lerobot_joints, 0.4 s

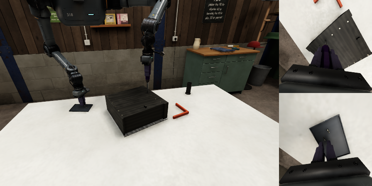R joints -21 8 -32 91 12 -69 145, 218 -105 30, 0 0 -100, 84 -54 0, 12. L joints 91 63 -124 109 -59 -9 5, 391 367 275, 0 0 -100, 79 -62 0, 27. Torso joints 640. Base. Camera 1208 74 581, -85 24 -46, 28 96 -2
{"right_j1.pos": -21.1, "right_j2.pos": 8.3, "right_j3.pos": -32.1, "right_j4.pos": 91.2, "right_j5.pos": 11.9, "right_j6.pos": -68.5, "right_j7.pos": 144.8, "right_grip.pos": 13, "left_j1.pos": 91.4, "left_j2.pos": 62.9, "left_j3.pos": -123.5, "left_j4.pos": 108.7, "left_j5.pos": -59.2, "left_j6.pos": -9.2, "left_j7.pos": 4.9, "left_grip.pos": 29, "t1.pos": 639.9, "forward.pos": 0.0, "left.pos": 0.0, "turn_left.pos": 0.0}

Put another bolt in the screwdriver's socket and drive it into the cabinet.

{"right_j1.pos": -21.2, "right_j2.pos": 8.3, "right_j3.pos": -32.1, "right_j4.pos": 91.3, "right_j5.pos": 11.9, "right_j6.pos": -68.6, "right_j7.pos": 144.8, "right_grip.pos": 13, "left_j1.pos": 91.5, "left_j2.pos": 63.1, "left_j3.pos": -123.5, "left_j4.pos": 109.0, "left_j5.pos": -59.1, "left_j6.pos": -9.6, "left_j7.pos": 4.8, "left_grip.pos": 0, "t1.pos": 639.7, "forward.pos": 0.0, "left.pos": 0.0, "turn_left.pos": 0.0}
